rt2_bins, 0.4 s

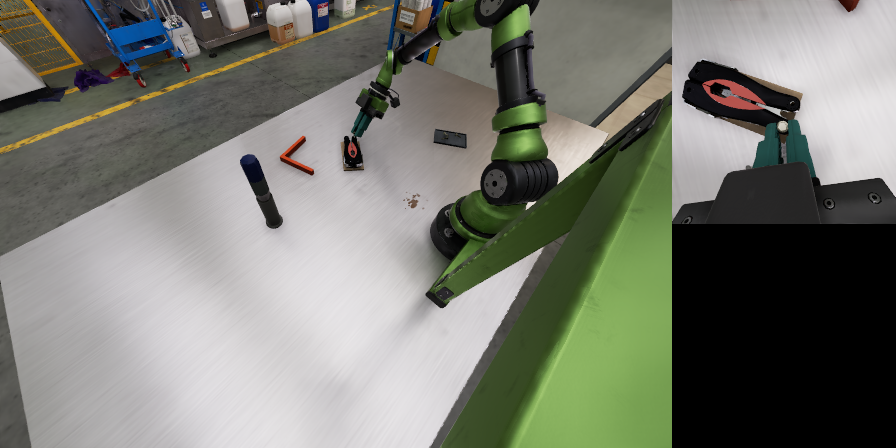R 469 -87 45, 10 52 -85, 98 -19 -1, 11. Camera 29 451 532, 38 -38 -84, -70 -71 0

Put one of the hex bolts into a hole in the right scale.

0 128 128 127 129 127 128 255
